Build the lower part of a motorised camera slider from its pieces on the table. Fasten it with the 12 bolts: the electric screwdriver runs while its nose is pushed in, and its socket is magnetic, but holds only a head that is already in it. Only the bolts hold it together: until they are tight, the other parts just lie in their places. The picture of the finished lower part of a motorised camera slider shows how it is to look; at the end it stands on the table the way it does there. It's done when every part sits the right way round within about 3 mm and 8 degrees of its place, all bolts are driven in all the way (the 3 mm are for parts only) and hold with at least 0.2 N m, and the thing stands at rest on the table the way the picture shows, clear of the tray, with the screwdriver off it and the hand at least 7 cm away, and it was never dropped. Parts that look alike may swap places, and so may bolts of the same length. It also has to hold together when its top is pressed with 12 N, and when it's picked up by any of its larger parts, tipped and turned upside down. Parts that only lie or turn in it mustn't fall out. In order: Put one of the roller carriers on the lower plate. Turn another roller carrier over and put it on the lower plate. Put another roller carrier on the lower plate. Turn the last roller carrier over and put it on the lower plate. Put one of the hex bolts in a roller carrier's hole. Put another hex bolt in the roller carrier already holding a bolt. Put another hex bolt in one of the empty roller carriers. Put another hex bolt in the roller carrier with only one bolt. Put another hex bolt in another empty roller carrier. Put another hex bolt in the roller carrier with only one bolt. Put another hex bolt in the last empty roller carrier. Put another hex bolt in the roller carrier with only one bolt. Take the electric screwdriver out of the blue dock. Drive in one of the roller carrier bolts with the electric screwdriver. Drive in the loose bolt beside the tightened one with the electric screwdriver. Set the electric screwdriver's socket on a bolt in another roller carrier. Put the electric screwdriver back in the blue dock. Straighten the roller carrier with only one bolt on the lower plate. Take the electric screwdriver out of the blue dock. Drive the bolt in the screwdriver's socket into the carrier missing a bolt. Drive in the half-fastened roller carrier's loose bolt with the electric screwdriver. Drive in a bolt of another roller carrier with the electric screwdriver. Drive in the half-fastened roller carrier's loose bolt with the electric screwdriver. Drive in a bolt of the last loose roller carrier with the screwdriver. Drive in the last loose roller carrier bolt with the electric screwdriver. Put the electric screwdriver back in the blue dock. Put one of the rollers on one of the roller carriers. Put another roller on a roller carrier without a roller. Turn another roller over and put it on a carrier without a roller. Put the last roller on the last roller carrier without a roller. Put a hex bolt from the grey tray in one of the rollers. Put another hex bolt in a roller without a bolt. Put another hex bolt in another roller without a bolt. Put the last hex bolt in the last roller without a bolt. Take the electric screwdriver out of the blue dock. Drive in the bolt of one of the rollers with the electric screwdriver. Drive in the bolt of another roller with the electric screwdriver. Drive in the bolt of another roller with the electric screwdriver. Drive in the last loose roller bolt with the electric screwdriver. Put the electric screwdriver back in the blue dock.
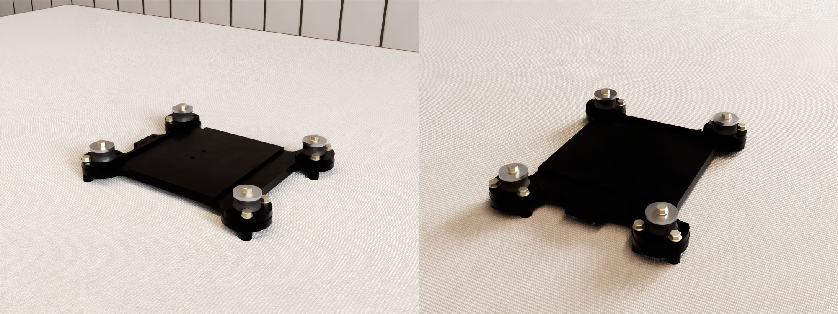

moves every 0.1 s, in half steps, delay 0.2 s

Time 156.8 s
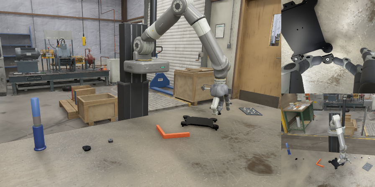C513 R612593535503600504561494579031t500470658i530606671m500525660r470606671e558444561

R500500500
hold
hold
hold
hold
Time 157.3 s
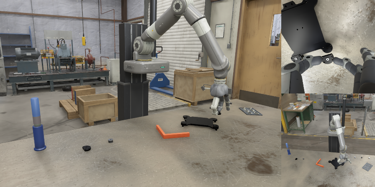C513 R612592535503600504561495579031t500470658i530606671m500525660r470606671e559444561

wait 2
R494508505497500500500
R483520511494500500500
R482528515494500500500
R485530513496500498500
R492526506
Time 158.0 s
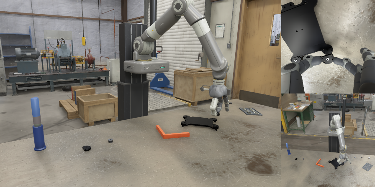C513 R610596537504600502561496579031t500470658i530606671m500525660r470606671e560444563

R497520503499500498500
R498512501
R500508500
R500504500
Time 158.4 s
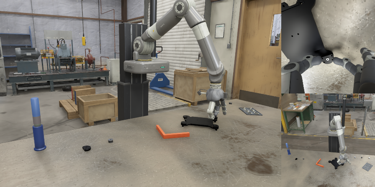C513 R608600538504600500561497580031t500470658i530606671m500525660r470606671e562446562

R500504500
hold
hold
hold
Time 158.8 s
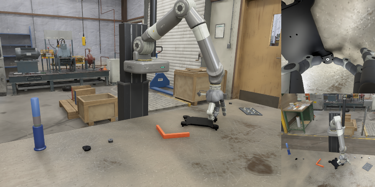C513 R608602538505600500561497580031t500470658i530606671m500525660r470606671e562447562

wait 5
R503504500
hold
hold
R501504502
hold
R498504501
hold
R499504498
hold
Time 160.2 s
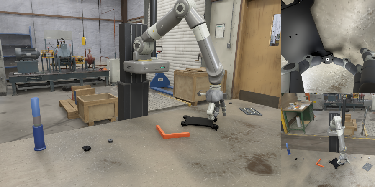C513 R608602538505600500561497580031t500470657i530606671m500525660r470606671e562447562

hold
R500504497
R502504499
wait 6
R500504500
hold
R503504500
hold
hold
R501504502
R500504503
R498504501
R497504500
hold
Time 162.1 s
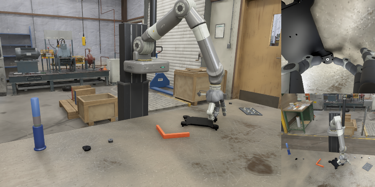C513 R608602538505600500561497580031t500470657i530606671m500525660r470606671e562447562

R499504498
R500504497
hold
R503504497
R502504499
R500504500
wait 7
Rt500501500m500498499
Rt500501500m500499500
Rt500498500m500501500
Rt500497500m500503500
Rt500495500m500505500
hold
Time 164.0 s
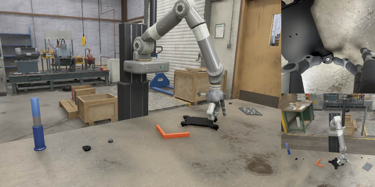C513 R608602538505600500561497579032t500470657i530606671m500525660r470606671e562447562

Rt500495501
Rt500496501
Rt500496501
hold
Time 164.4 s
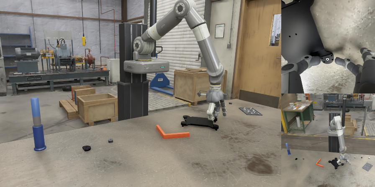C513 R608602538505600500561497580041t500465656i530606671m500530660r470606671e562447562

Rt500497502
Rt500497502
hold
hold
Rt500498502
hold
hold
hold
hold
hold
Rt500499502
hold
hold
hold
hold
hold
hold
hold
hold
hold
hold
hold
hold
Rt500498501
hold
hold
hold
hold
hold
hold
hold
hold
hold
hold
hold
hold
hold
hold
hold
hold
hold
hold
hold
hold
Rt500499501
hold
hold
hold
hold
hold
hold
hold
hold
hold
hold
hold
hold
hold
hold
hold
hold
hold
hold
hold
hold
hold
hold
hold
hold
hold
hold
hold
hold
hold
hold
Rt500499502
hold
hold
hold
hold
Rt500498501
hold
hold
hold
hold
hold
Rt500498502
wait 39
Rt500498501
hold
hold
hold
hold
hold
hold
hold
hold
hold
hold
Rt500498502
hold
hold
hold
hold
hold
hold
hold
hold
hold
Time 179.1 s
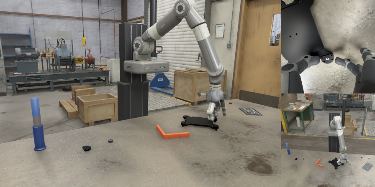C513 R608602538504600500561498579042t500465658i530606671m500530660r470606671e563447562

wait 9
R498500501
R498486501
R490472495500502500500t500499501
R470462483500510500500t500502499i500508495m500501500r500508495
R448464473502518499500t500501499i500513491m500503500r500513491
R428474464503524500500t500501499i500514490r500514490
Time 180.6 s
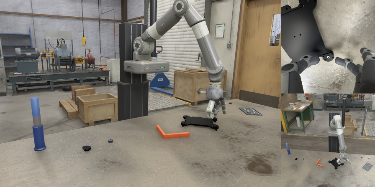C513 R605596536504600499563498577043t500463659i530607670m500530660r470607670e559442563

R414482457501528502500i500511491r500511491
R410486456500530500500i500507494r500507494
R410488456500530500500i500505496r500505496
R412488454501528502500
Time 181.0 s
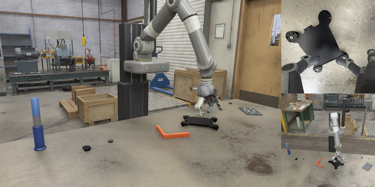C513 R588592528505600499578497563045t500464658i530621659m500533660r470622660e547436560

R413490456503528500500e454488486
R413490456501530502500
R412492454501530502500r500501499
R412496454500530500500
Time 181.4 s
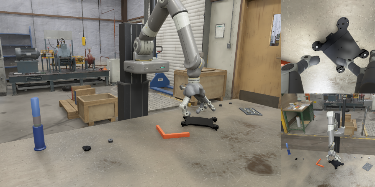C513 R568589518504600499590497543045t500464658i530625657m500533660r470623658e537433557

R412498454500530500500r500502498
R410498456500528500500
R410498456500528500500
R412500454501530502500
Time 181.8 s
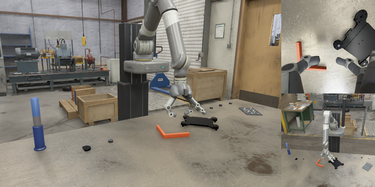C513 R548588508504600498598496522045t500464658i530625657m500533660r470623659e525433553

R413500456501530502500
R413500456500530500500
R412498454500530500500
R412500454500528500500
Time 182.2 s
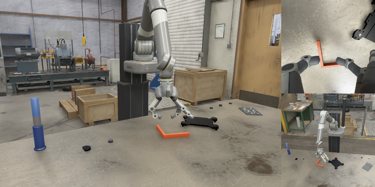C513 R530588499503600498600497501045t500464658i530625657m500533660r470623659e517434550

R413502456500528500500
R410500456500530500500
R410498456500530500500
R411500457500530500500
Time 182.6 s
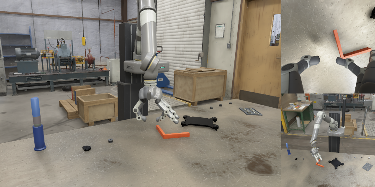C513 R508588487503600498597496476045t500464658i530625657m500533660r470623659e505438546

R413504456500530500500
R413504453499528498500
R414504454499528498500e469532482
R413506456500530500500
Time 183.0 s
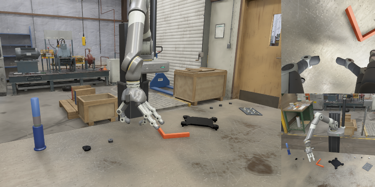C513 R488589478504600498589496454045t500464658i530625657m500533660r470623659e496444542

R413508456500530500500
R412512454500528500500
R412514454500528500500
R412514454498530501500
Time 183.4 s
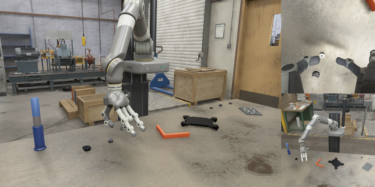C513 R471590469504600498577496437045t500464658i530625657m500533660r470623659e491450539

R414512457497528500500
R421510462497526500500
R434508469498520501500
R459506480498514501500
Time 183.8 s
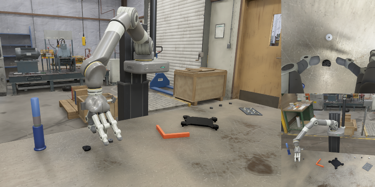C513 R449593458503600497560495420045t500464658i530624657m500533660r470623659e480466534

R478504490
R490500495498502501500
hold
hold
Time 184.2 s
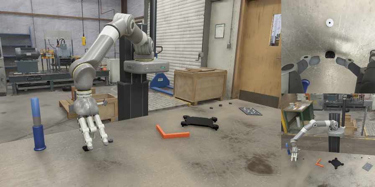C513 R443594455503600496554495416045t500464658i530624657m500533660r470623659e477472533

hold
R500500500
hold
hold
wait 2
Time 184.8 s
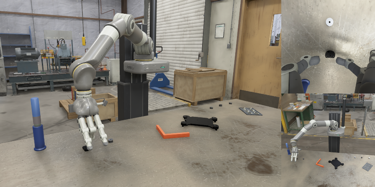C513 R443594455502600496554495416045t500464658i530624657m500533660r470623659e478472533

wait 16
R500502500
R499512493
R498522486
R497530484
R498532486
R499528490
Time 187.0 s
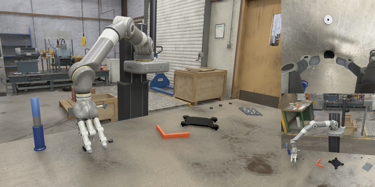C513 R443599452502600496554496416045t500464658i530624657m500533660r470623659e477477531

R500522494
R500516497499500498500
R500512500
R500506500
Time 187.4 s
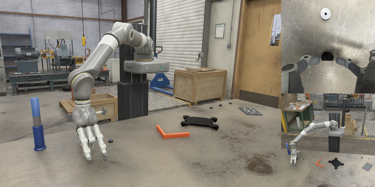C513 R443604451503600496554495416045t500464658i530624657m500533660r470623659e476483530

hold
hold
Rt500503500m500495500r500502498
Rt500510500m500489500
Rm500494500
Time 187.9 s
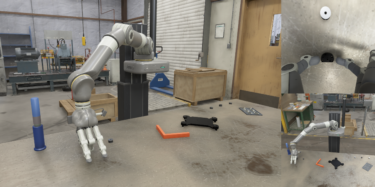C513 R443605451503600496554495416045t500464658i530624657m500533660r470623659e476484530

Rt500505500m500495500
Rt500499499m500498499
Rt500499499i500496504m500494498r500500499
Ri500493506m500495498r500497502
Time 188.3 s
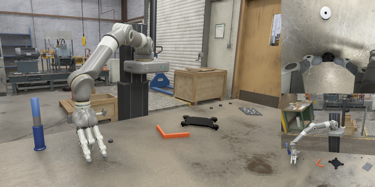C513 R442605451503600496554495416032t500471658i530624657m500527661r470622660e476484530

Rt500502499i500493506m500495498r500496504
Ri500493505r500497502
Ri500493505r500499501
Ri500493505r500497502
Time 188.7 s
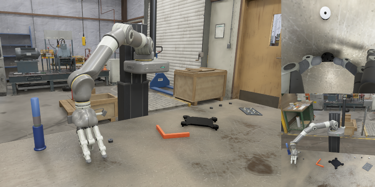C513 R443605451503600496554495416032t500470658i530618663m500525660r470616665e476484530

Ri500492505r500495503
Rr500498502
Ri500495503r500497502
Rr500496502
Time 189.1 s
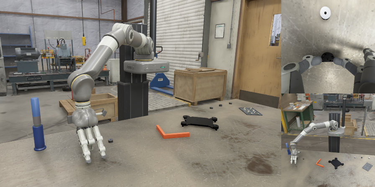C513 R443605451503600496554495416032t500470658i530611668m500525660r470613667e476484530

Ri500498501r500498501
Rr500498501
Rr500497502
hold
hold
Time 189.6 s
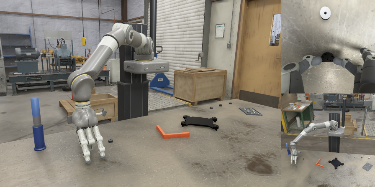C513 R443605451503600496554495416032t500470658i530605671m500525660r470608669e476484530

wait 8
R500498500
R500484500
R505470503500498500500
R522458513500492500500
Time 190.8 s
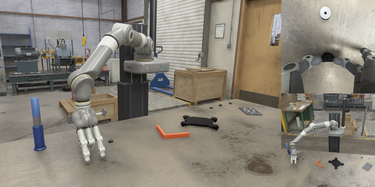C513 R443605451503600496554495416032t500470658i530605671m500525660r470606671e476484530

R540454526500484500500
R558456538500476500500
R570464546503470500500
R578470549503468500500
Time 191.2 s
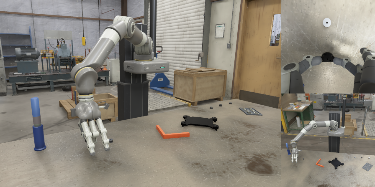C513 R447596454503600496560495420032t500470658i530605671m500525660r470606671e478472532

R582476551502468499500
R579484554502468499500
R579490554502466499500
R581496552503466500500e534458518
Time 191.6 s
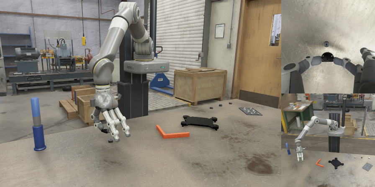C513 R466589466504600497579495439032t500470658i530605671m500525660r470606671e486452539

R581498552503468500500
R581500552502468499500
R581500552502466499500
R581500552500466500500
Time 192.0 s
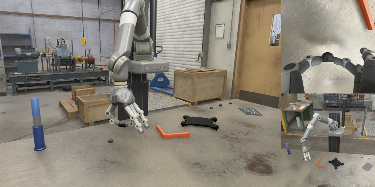C513 R484588478505600498592495462032t500470658i530605671m500525660r470606671e493443543

R582504554500466500500m500496499
R579508554502468499500
R577512550502468499500
R570516546502472499500
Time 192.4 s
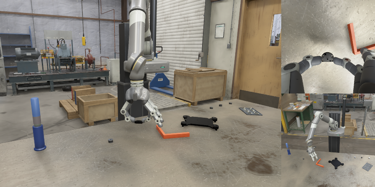C513 R502589490505600499599495487032t500470658i530605671m500525660r470606671e499438546

R565518542502474499500
R555518537500476500500
R548516532500478500500
R536510524502486499500
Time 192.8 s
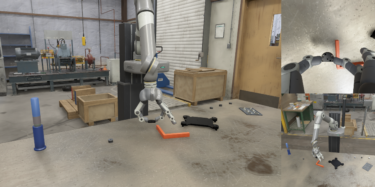C513 R518593500505600501599495509031t500470658i530605671m500525660r470606671e506437546

R522506513500492500500
R508502506500496500500
hold
hold
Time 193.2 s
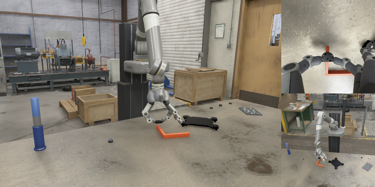C513 R524595504505600501598495519031t500470658i530605671m500525660r470606671e509437546

Rm500496498
hold
hold
R500500500
hold
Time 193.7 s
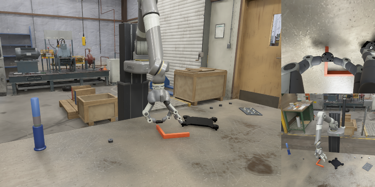C513 R525595504505600502598494519031t500470658i530605671m500524660r470606671e508437546

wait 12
R500504503
R498510507501502502500
R496516508501504502500
R496518508
R498516507500502500500
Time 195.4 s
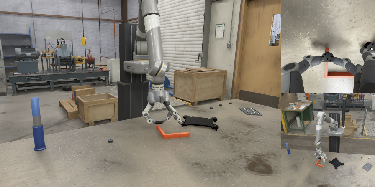C513 R524597505505600502598495518031t500470658i530605671m500524660r470606671e509439545

R500514503
R500510500
hold
R500502500
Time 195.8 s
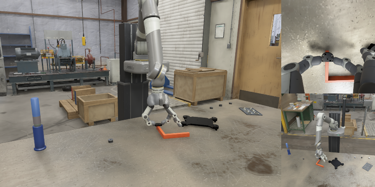C513 R524600506505600502598495517032t500470658i530605671m500525660r470606671e509440544

hold
hold
hold
hold
R500504500
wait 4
Rt500501500m500497499
Rm500499500
Rt500499500m500501500
Rt500497500m500503500
Rt500496500m500504500
Rt500494501i500502499m500507500r500502499
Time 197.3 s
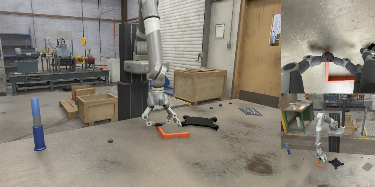C513 R524600506505600502598495517033t500470658i530605671m500525660r470606671e509441544

Rt500493503i500511493m500509503r500510493
Rt500495503i500513491r500514490
Rt500497502i500513490r500514490
Ri500510492r500510492
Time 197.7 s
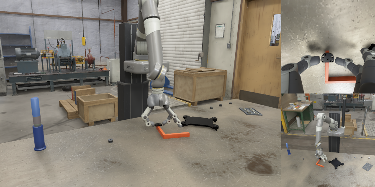C513 R524600506505600502598495517047t500463659i530611667m500533661r470611668e509441543

Ri500507495r500506495
hold
Ri500502499r500502498
hold
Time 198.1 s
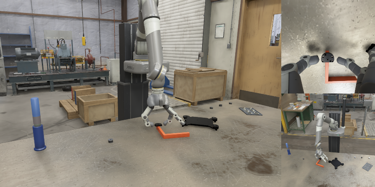C513 R524600506505600502598495517051t500462661i530623658m500536663r470622659e509441543

hold
Ri500501499
R500502500491498492500
R500506500480496483500i500502498
R496508501471494478500
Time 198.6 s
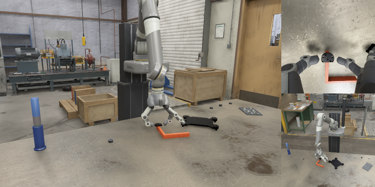C513 R524600506506600501598494517051t500462660i530623658m500536663r470624657e507441544

R496510501463494478500
R498508501459496482500
R501506502457500486500e430528494
R501506502456500488500
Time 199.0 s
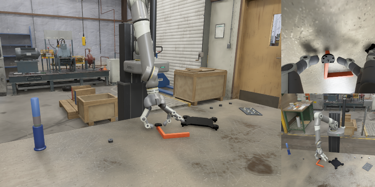C513 R524602505520596479596485524051t500462660i530623659m500536663r470624657e490442544

R500504500455500491500e430556486
R501500502461500491500
R500498503471500493500
R501500502481500496500
